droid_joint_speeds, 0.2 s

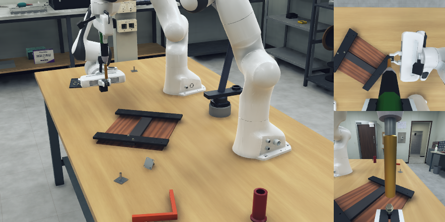R joints -29 27 27 139 82 80 17, 478 -166 159, 0 100 -1, 100 0 0, 3. L joints 15 24 43 88 -18 73 62, 480 -153 362, 2 -1 -100, 0 -100 1, 30. Camera 908 1616 789, -34 -86 -39, -93 38 -1

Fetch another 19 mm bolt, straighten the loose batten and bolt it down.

[0.02, 0.01, 0.02, 0.00, 0.03, 0.01, -0.01, 0.96, 0.00, 0.00, 0.00, 0.00, 0.00, 0.00, 0.00, 0.99]
